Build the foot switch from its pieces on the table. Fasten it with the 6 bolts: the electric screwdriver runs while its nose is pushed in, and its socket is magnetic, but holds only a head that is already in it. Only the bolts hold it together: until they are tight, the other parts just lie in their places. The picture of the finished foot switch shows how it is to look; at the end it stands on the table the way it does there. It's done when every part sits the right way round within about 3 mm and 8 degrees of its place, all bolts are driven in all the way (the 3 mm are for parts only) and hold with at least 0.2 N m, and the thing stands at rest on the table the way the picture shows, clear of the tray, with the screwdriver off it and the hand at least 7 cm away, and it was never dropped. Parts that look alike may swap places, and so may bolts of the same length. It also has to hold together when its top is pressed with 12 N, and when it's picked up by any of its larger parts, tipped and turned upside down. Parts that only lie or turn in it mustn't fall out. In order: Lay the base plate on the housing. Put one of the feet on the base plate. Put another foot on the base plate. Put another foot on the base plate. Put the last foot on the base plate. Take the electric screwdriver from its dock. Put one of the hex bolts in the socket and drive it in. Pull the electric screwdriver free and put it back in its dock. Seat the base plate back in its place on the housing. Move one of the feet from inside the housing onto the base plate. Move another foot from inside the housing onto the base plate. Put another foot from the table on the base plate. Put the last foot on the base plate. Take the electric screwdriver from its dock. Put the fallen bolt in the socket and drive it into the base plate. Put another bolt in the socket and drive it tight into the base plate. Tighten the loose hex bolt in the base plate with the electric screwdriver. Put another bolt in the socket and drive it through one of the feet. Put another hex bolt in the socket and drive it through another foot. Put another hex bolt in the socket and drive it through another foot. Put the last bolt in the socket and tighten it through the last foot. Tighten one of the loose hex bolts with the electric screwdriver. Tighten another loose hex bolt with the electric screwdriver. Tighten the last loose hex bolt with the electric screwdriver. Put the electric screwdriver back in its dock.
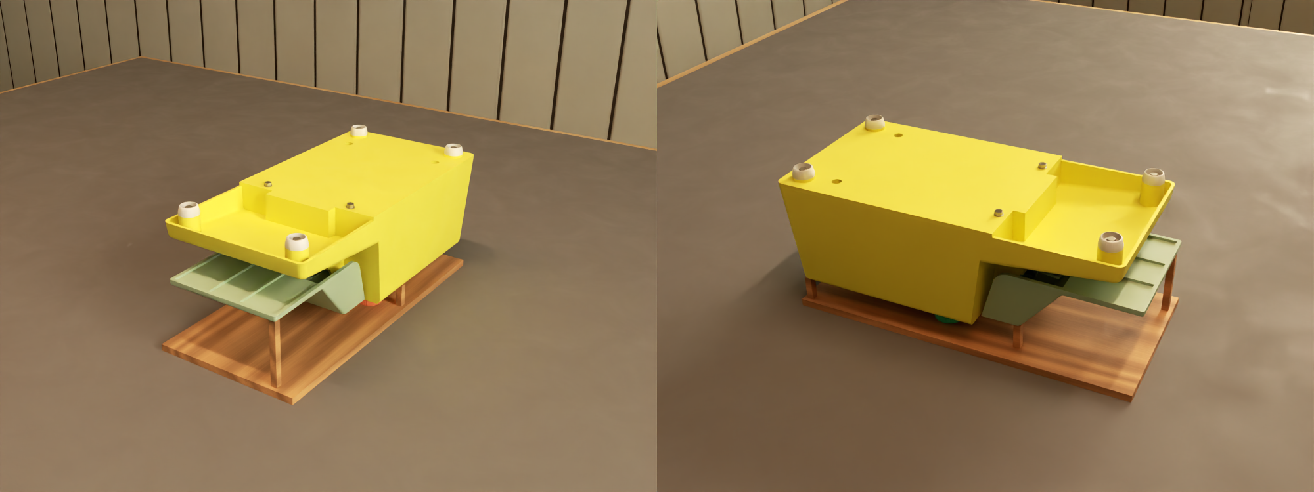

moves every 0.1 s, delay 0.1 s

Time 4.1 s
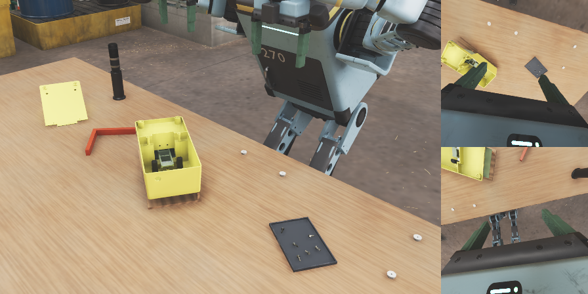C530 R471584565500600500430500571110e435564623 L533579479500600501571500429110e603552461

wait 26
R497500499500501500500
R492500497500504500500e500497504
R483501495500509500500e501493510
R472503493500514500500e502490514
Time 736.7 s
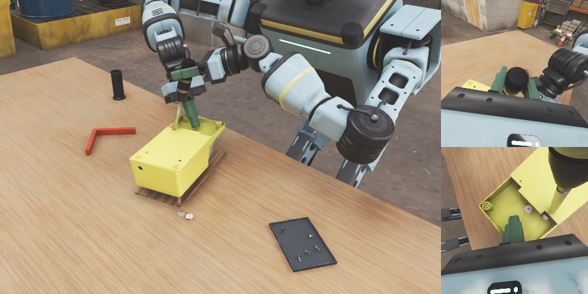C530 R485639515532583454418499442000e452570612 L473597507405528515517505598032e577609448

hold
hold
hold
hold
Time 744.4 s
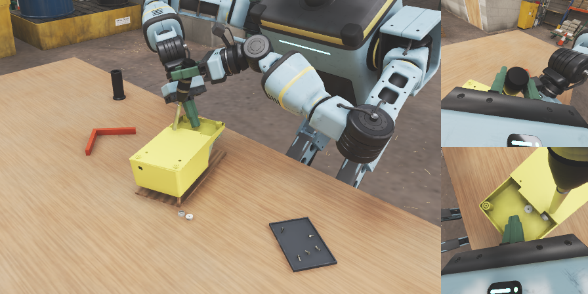C530 R485639515532583454418499442000e452570612 L473597507405529515517505598032e577608447

hold
hold
hold
hold
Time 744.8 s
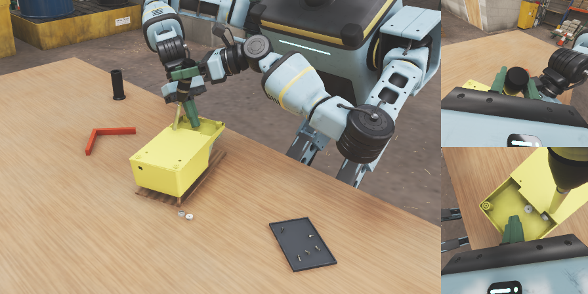C530 R485639515532583454418499442000e452570612 L473597507405528515517505598032e577609447

hold
hold
hold
hold
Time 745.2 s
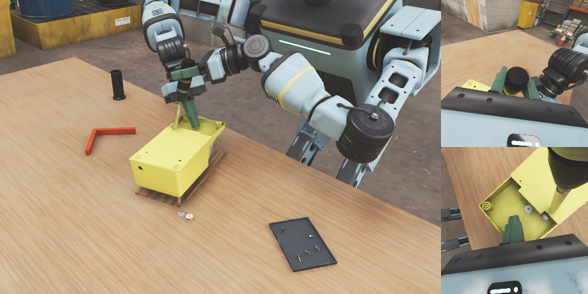C530 R485639515532583454418499442000e452570612 L473597507405529515517505598032e577608447

hold
hold
hold
hold
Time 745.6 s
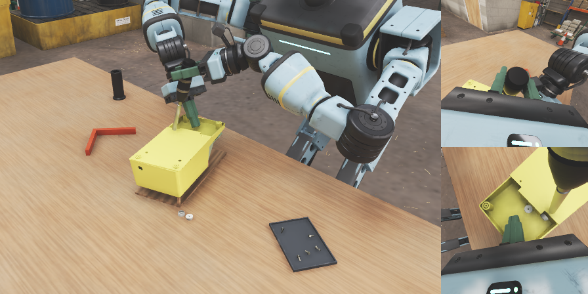C530 R485639515532583454418499442000e452570612 L473597507405529515517505598032e576608447

hold
hold
hold
hold
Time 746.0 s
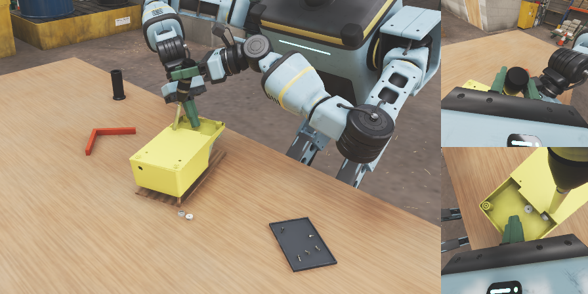C530 R485639515532583454418499442000e452570612 L473597507405529515517505598032e576608447

hold
hold
hold
hold
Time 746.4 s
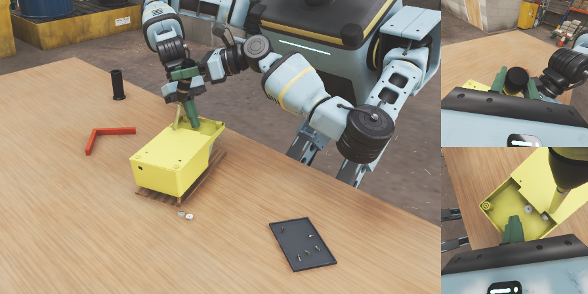C530 R485639515532583454418499442000e452570612 L473597507405528515517505598032e577609447

hold
hold
hold
hold
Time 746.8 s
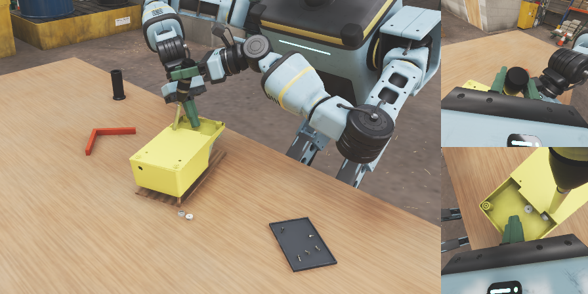C530 R485639515532583454418499442000e452570612 L473597507405528515517505598032e576608447

L500505499500500498514
R500514501 L500505499500500498512
R500512502
R500508502 L499500499
